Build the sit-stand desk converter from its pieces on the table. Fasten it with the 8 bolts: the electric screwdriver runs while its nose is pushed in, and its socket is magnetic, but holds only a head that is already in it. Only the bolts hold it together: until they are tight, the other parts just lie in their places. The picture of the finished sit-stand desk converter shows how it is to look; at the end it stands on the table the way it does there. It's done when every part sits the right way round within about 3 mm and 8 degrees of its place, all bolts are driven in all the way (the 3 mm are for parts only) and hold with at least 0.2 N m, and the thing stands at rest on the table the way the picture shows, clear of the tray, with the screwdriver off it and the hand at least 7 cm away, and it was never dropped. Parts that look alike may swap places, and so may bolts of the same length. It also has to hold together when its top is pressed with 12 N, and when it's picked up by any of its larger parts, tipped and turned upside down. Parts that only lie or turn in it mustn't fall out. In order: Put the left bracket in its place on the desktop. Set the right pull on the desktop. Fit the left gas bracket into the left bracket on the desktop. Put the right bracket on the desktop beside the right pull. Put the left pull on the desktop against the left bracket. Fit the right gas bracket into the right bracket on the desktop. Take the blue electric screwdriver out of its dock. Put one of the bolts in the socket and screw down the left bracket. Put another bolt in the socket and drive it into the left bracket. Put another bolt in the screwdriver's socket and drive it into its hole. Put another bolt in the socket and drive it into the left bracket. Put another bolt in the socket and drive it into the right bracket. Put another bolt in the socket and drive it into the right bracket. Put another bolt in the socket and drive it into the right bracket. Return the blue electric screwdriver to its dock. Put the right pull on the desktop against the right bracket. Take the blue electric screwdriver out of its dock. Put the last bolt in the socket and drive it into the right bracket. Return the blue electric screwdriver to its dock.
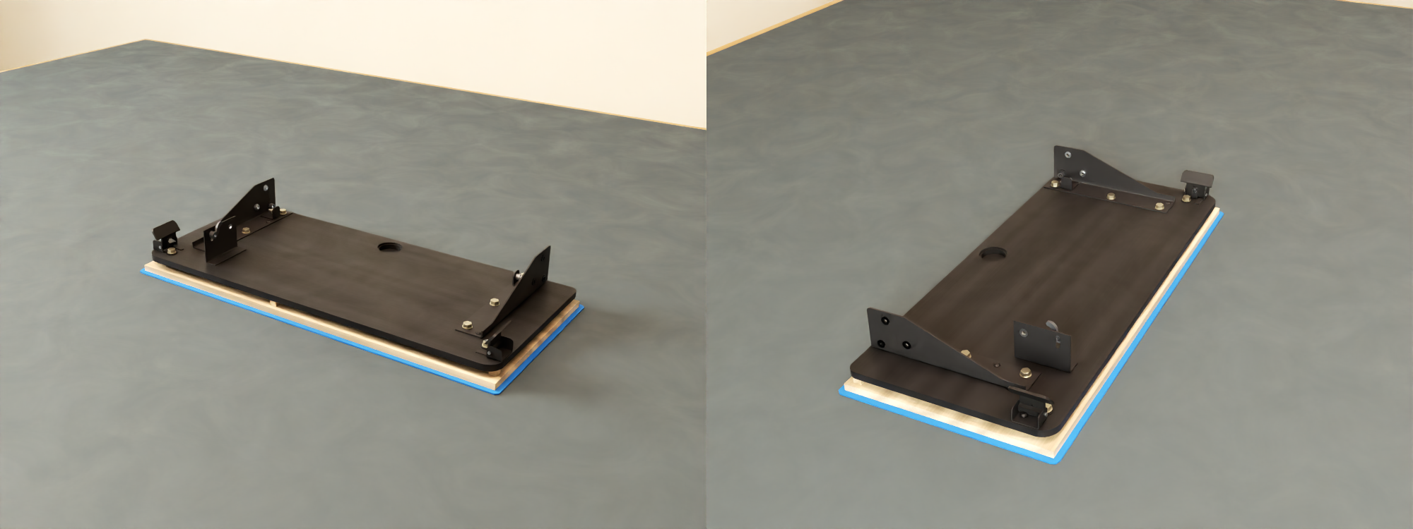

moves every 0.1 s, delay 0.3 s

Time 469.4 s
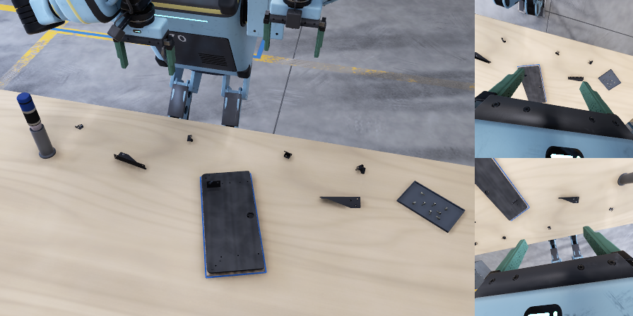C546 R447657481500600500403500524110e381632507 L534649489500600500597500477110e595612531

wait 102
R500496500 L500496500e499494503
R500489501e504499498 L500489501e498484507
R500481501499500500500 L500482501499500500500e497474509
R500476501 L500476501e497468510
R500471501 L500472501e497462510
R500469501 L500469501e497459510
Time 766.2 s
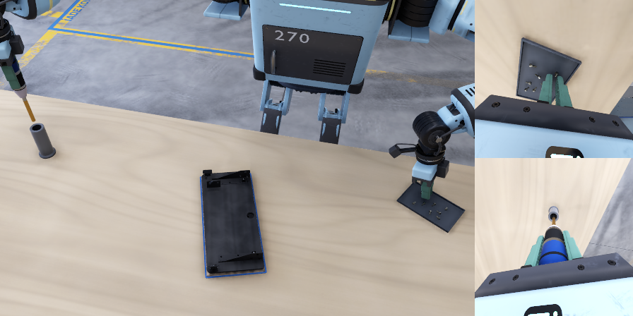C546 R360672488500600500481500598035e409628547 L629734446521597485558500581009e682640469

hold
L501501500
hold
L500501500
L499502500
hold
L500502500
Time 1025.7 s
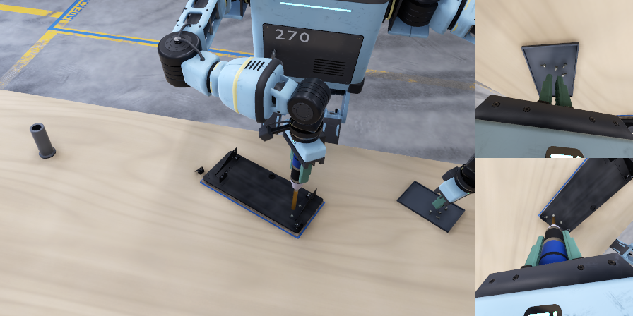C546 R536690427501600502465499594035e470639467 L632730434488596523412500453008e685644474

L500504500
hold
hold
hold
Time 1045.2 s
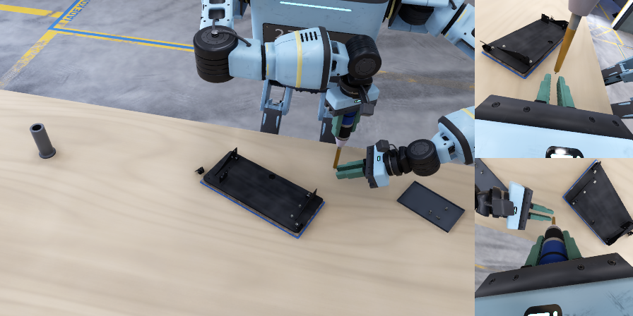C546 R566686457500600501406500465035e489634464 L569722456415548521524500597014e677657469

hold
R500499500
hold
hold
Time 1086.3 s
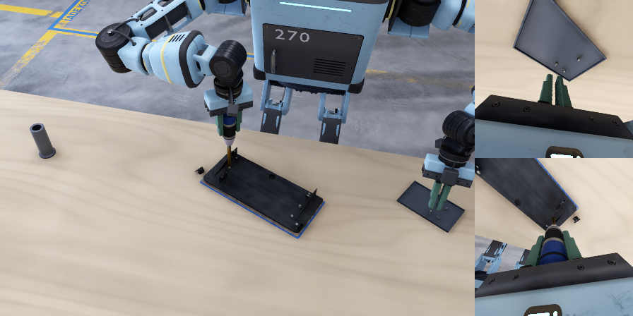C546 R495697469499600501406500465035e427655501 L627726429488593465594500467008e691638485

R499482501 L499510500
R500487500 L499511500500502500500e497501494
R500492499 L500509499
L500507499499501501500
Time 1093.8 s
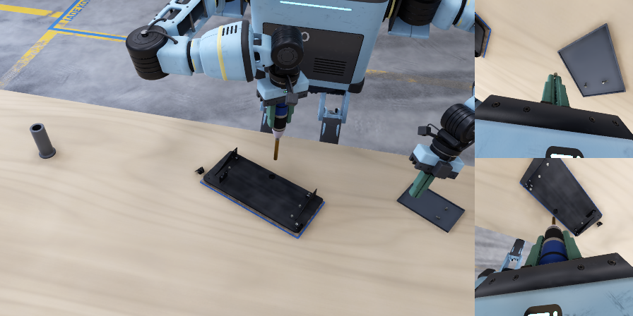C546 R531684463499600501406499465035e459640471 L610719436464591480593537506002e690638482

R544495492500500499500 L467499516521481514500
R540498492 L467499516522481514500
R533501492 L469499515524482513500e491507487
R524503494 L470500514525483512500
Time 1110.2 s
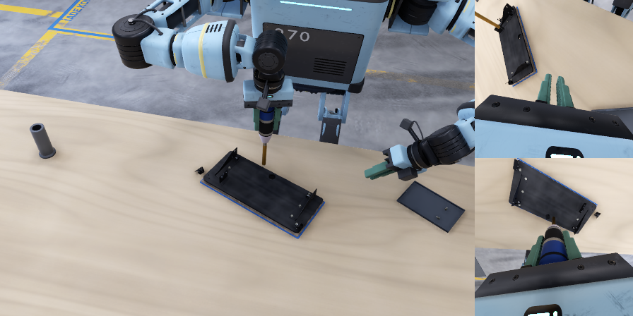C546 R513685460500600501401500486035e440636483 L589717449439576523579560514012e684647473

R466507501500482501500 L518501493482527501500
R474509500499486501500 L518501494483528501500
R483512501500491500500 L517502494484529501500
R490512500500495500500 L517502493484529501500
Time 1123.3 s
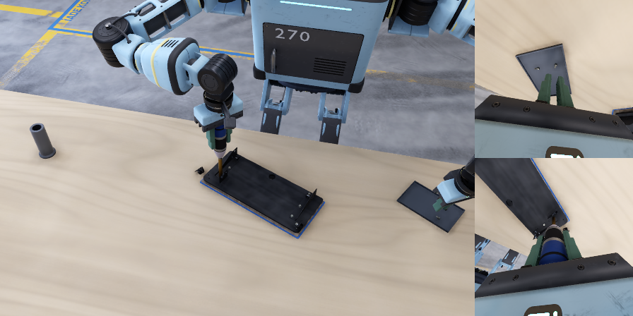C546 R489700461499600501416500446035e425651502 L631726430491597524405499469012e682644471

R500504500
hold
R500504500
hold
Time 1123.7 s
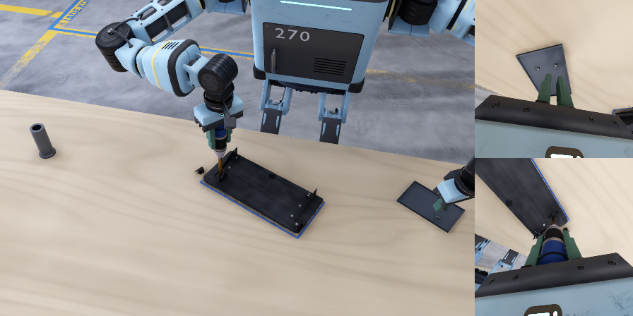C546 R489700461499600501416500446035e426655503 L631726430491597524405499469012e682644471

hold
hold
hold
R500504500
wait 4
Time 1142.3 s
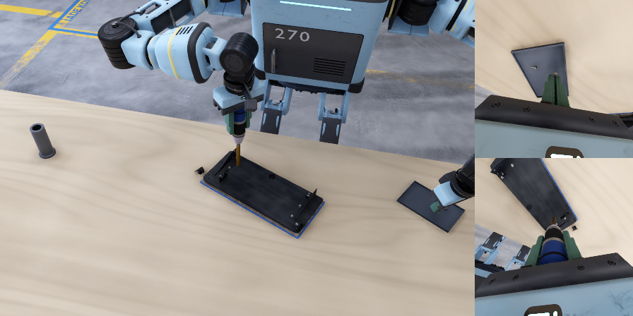C546 R504687460499600501414500450035e432644491 L629728431489596525409501458002e682646470

R545493498500504499500e538495474 L482488508507468499500
R545494498499503499500 L482491507508468500500
R545495498499503500500 L482493506509468500500
R545493498500504500500 L482495506510468499500
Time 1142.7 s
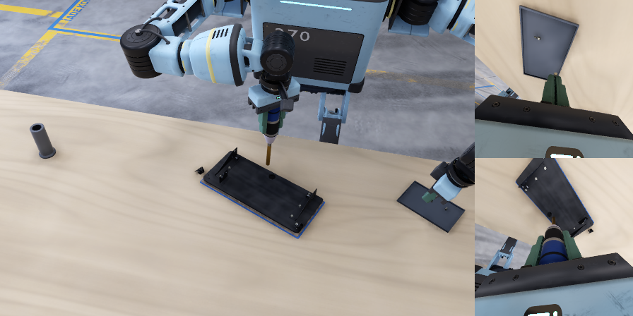C546 R524685459499600501411500455035e448641477 L621721434480594526436507423002e683644472

R545493499500504500500e541486486 L482498507511469499500e500498500
R543494499500503499500e539481489 L482499508512470499500
R540496498500503499500 L482499507512470499500
R535500497500503500500 L483501508513470499500
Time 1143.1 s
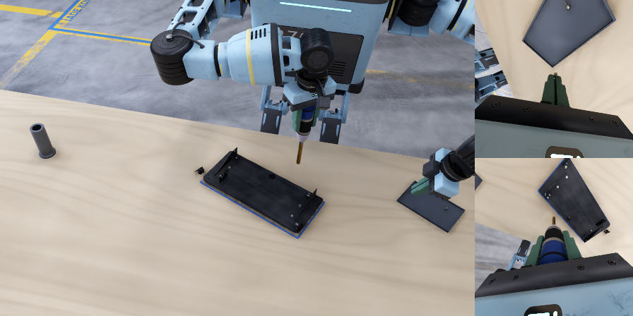C546 R546682458499600501408500461035e471637466 L612719438467591526485523404002e684644473

R529502497499502500500 L483500508514470499500
R521503498 L482500508515471499500
R514504499 L482500508515472499500
R508503499 L483499508516472499500
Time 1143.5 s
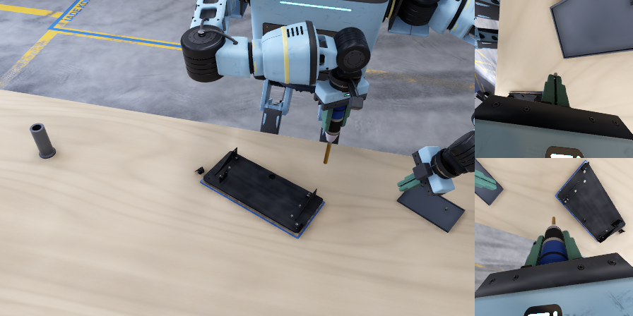C546 R561682457499600501406500465035e483634464 L606719441458587526524539411002e684644473

R504501499 L483499507517472499500
L483499507518473500500
L483499507519474500500e499501498
R500499500 L483499507520474499500
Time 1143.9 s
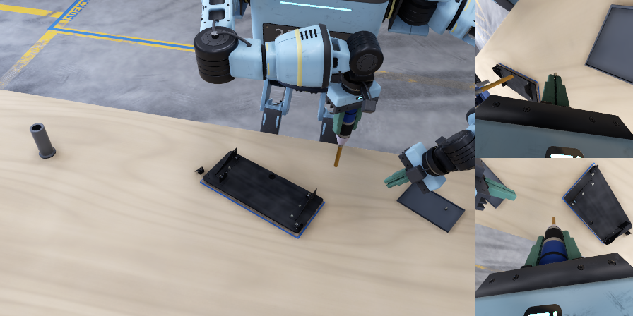C546 R566683456499600501406500465035e490635464 L597718445447580526561558446002e684646473

R500499500 L483499507520474499500
L483499508520475499500
L483499508521476500500
L483499507523476500500
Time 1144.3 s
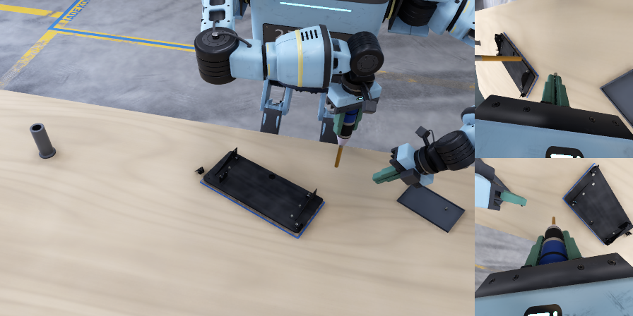C546 R567684456499600501406500465035e490635464 L589718448437573525575566493002e683647473

L484499507523476500500
L484499507523477500500
L483501507524478500500
L483504507525479500500e494505494
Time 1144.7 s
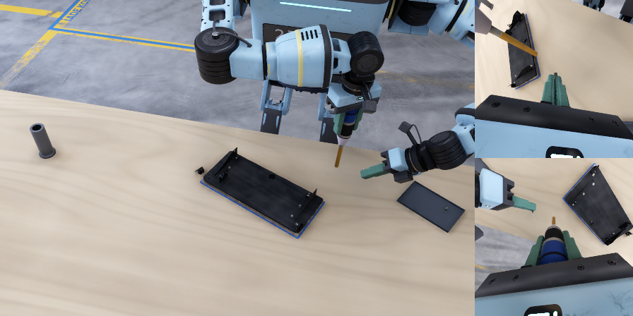C546 R567684456499600501406500465035e490635464 L583718450429566525570561536002e682649472

L483506506526480500500
L483507506526481500500
L484508508525482500500
L486506506521485500500
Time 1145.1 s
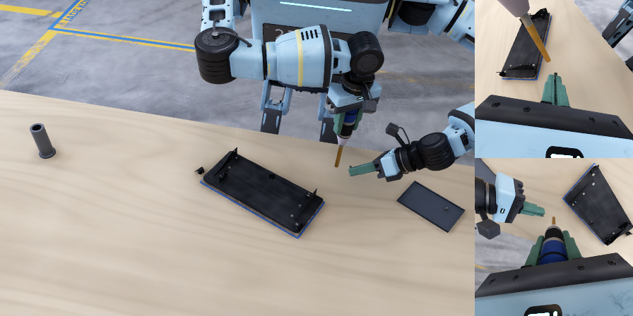C546 R567684456499600501406500465035e490635464 L574719454421557523548535580002e680652470

L490505505516488500500
L493504503511492500500
L496502502506495501500
hold
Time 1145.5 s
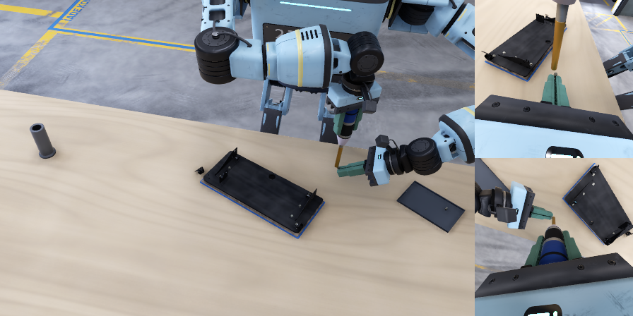C546 R567684456499600501406500465035e490635464 L569722456416550522530508595002e678656469

L500500500501500500500
hold
hold
hold
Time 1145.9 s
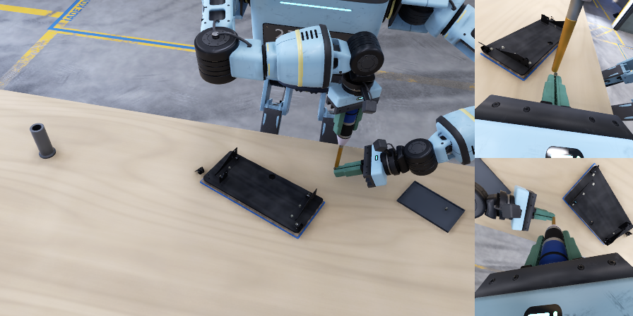C546 R567684456499600501406500465035e490635464 L567722457414548520523500597002e677658469

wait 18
R500500500
R500502502
R500504503
R499505502 L500499501
R499505502
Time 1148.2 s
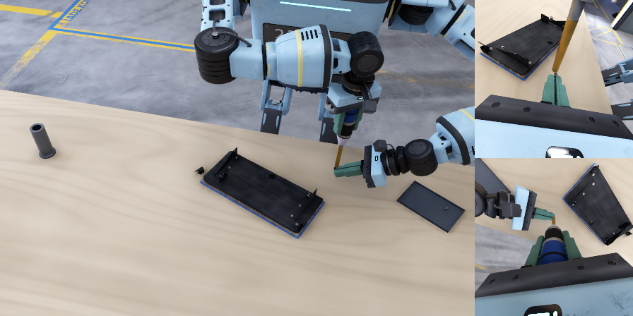C546 R567684456499600501406500465035e490635464 L567722457415548521524500597002e677658469

R500505502
R500504501
R500502500
R501500500
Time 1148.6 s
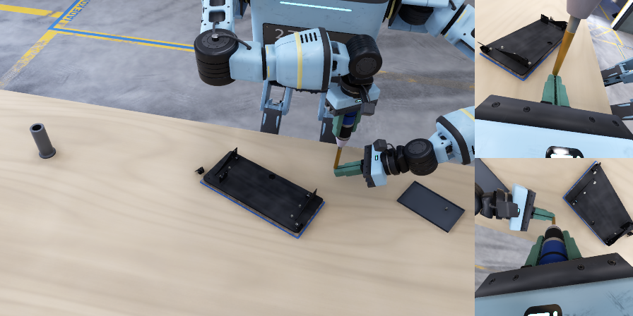C546 R566686457499600501406500465035e490636464 L567722457415548521524500597002e677658469

hold
R500500501
R499500502
hold
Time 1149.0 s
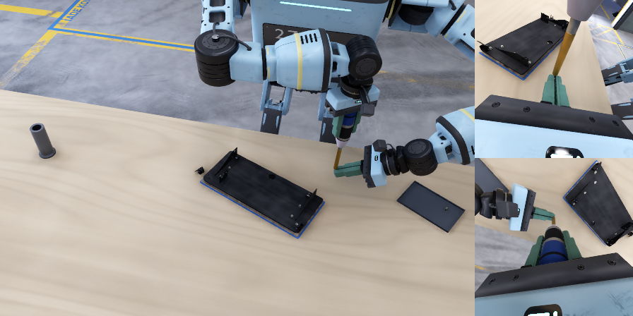C546 R567687457499600501406500465035e490636464 L567723457415548521524500597002e677658469

R499499500
R498499499
R499500498
R500500498
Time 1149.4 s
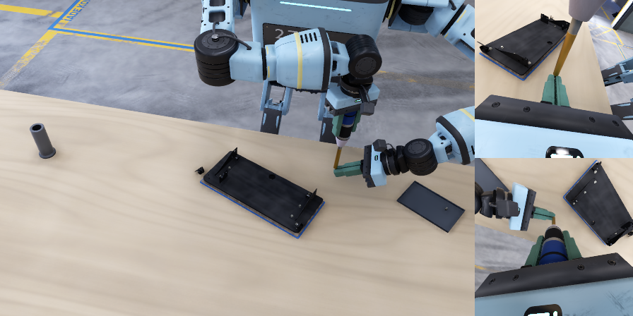C546 R566686458500600500406500465035e490636464 L567722457415548521524500597002e677658469

R501499499
R502499500
R502499500
R502499501
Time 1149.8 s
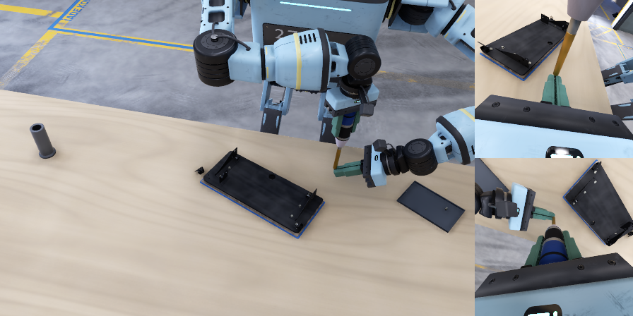C546 R566686457500600501406500465035e490636464 L567722457415548521523500597002e677658469

R500499502
R499499502
R498500501
R498500500501502500500
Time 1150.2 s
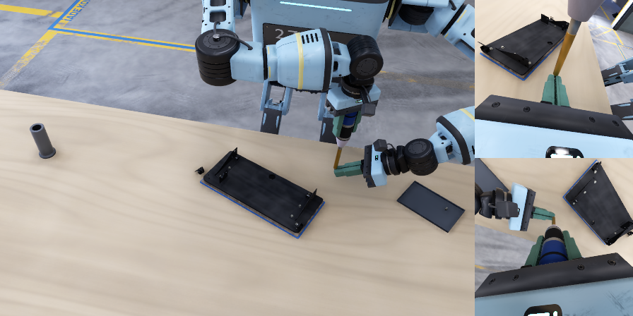C546 R567686457499600501406499465035e491636464 L567722457415548521524500597002e677658469

R499500499501509500500
R500500498500515500500
R501500499500518500500
R501500500500518500500
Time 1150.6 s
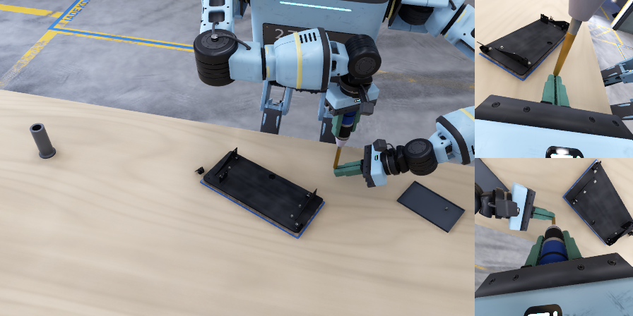C546 R566686458500600501406500466035e490636464 L567722457415548521524500597002e677658469

R501500500500518500500
R501500500500518500500
R500500501499518500500
R500500501499518499500
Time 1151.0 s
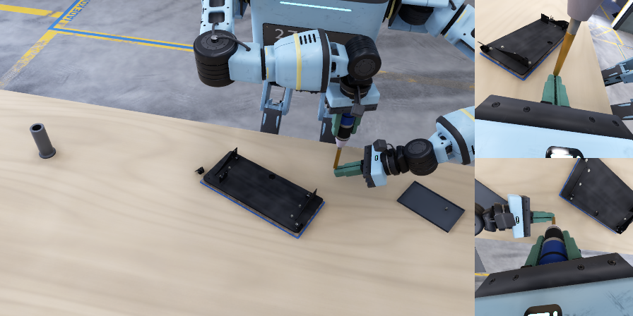C546 R566686457500600501400500491035e490637464 L567722457415548521524500597002e677658469

R500500500500518499500
R500499499500518500500
R500499500500518500500
R500499500500518499500
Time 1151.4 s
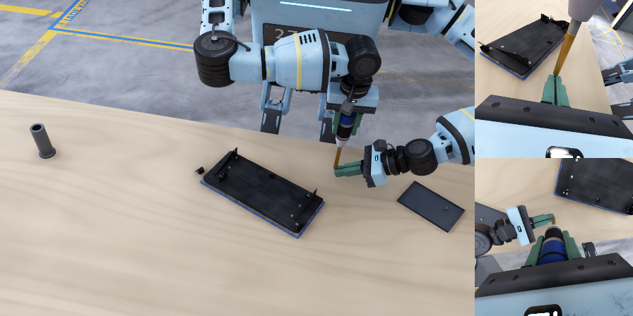C546 R566687458500600501402500522035e489638464 L567722457415548521524500597002e677658469

R500500500500518499500
R500500500500518500500
R501500500499518500500
R500500500499518500500
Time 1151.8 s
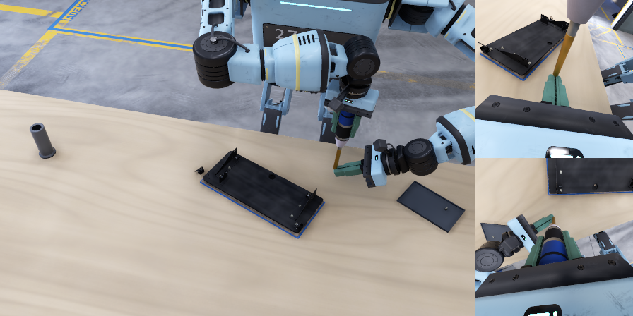C546 R566687458501600501412501548035e489638464 L567722457415548521524500597001e677658469

R500500500500518500500
R500500500500515500500
R500500500500505500500
R500500500500496500500
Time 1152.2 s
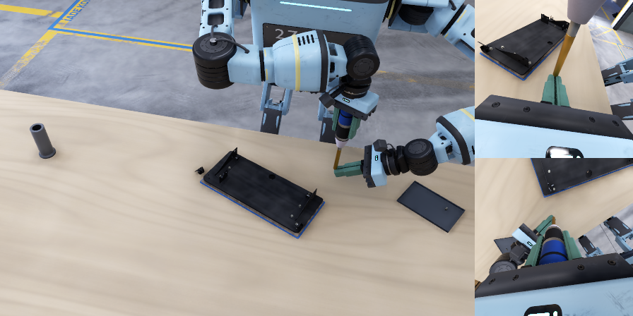C546 R567687458501600500427501568035e489639464 L567722457415548521524500597002e677658469

R500500500500495500500
hold
hold
hold
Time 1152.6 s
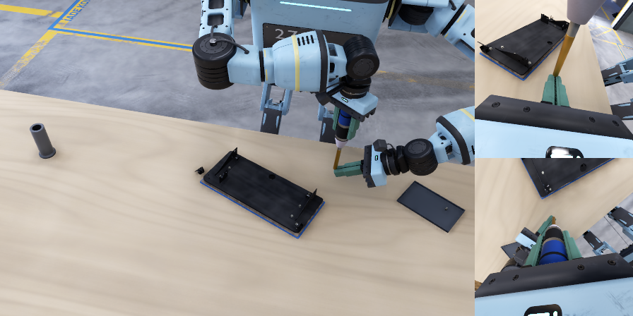C546 R567687458501600501434500575035e489639464 L567722457415548521524500597001e677658469

Re498488499
hold
hold
hold
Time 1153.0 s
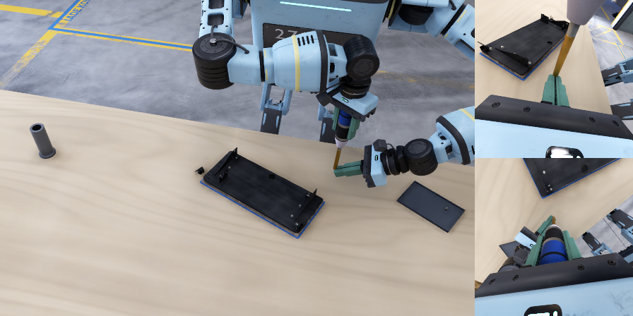C546 R567687458501600501432500574035e489637464 L567722457415548521524500597001e677658469

hold
hold
hold
L500499500500500500490
hold
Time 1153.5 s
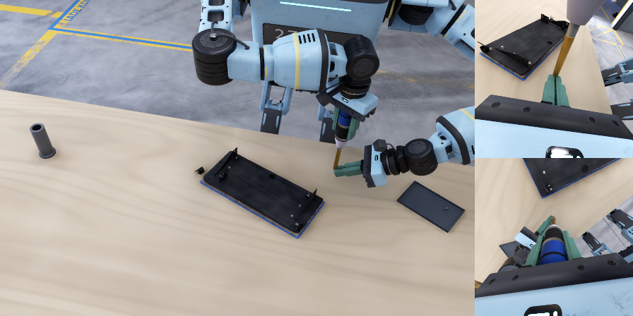C546 R567687458501600501433500574035e489636464 L567722457415548521524500597001e677658469

R501499500499500499500
L500500500
R500499500
hold
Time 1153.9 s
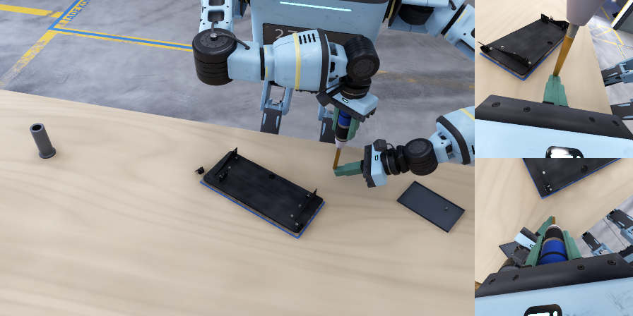C546 R566687457501600501433500574035e489636464 L567722457415548521524500597000e677658469

hold
hold
hold
hold
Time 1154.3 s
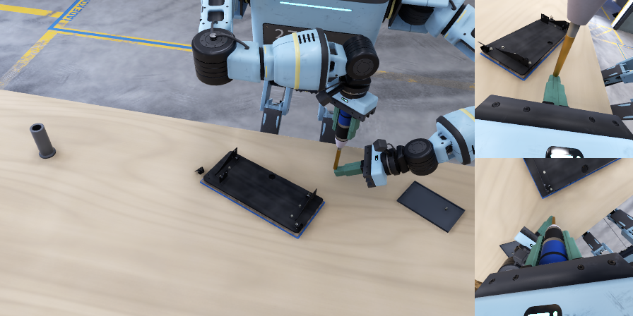C546 R566687458502600501433501574035e489636464 L567722457415548521524500597000e677658469

hold
hold
hold
hold
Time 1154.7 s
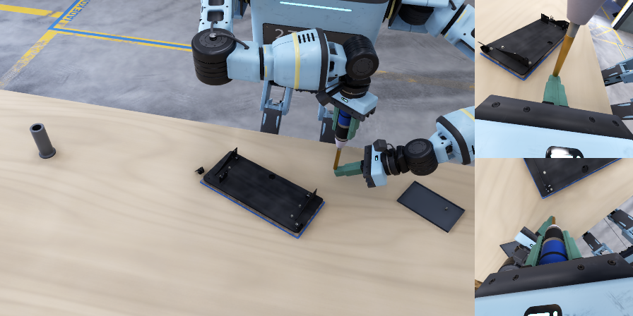C546 R566687457502600500433501574035e488636464 L567722457415548521524500597000e677658469

hold
L499500500500500500514
hold
L500500500
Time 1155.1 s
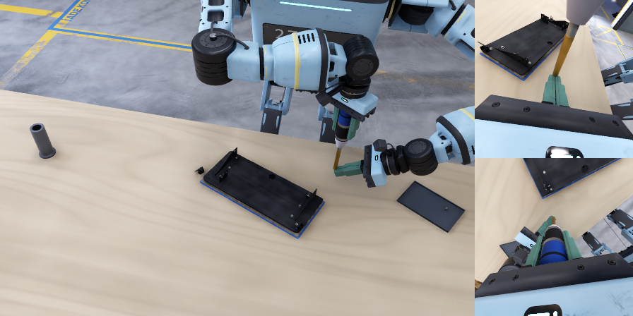C546 R566687457502600501433501574035e489636464 L567722457415548521524500597000e677658469

hold
R500498500 L502500500
R500497500 L504500500
R500494501 L506500499
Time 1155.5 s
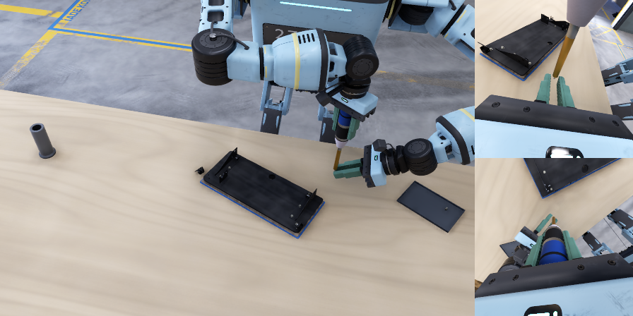C546 R567687457502600500433501574035e488636464 L567722457415548521524500597014e677658469

R500491501 L507500499
R501491500 L505500499
R501493500
R500495500
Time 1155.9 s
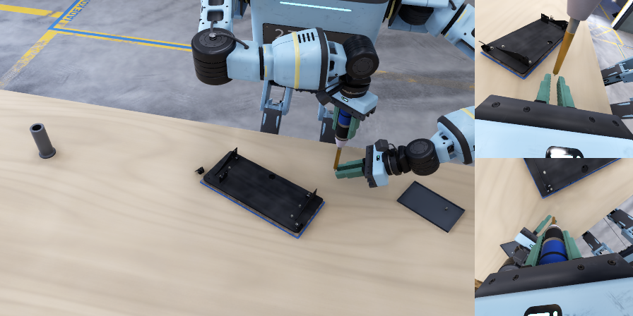C546 R566686458502600500433501574035e488635464 L569722457415548521523500597014e678658470

L500500500
hold
hold
hold
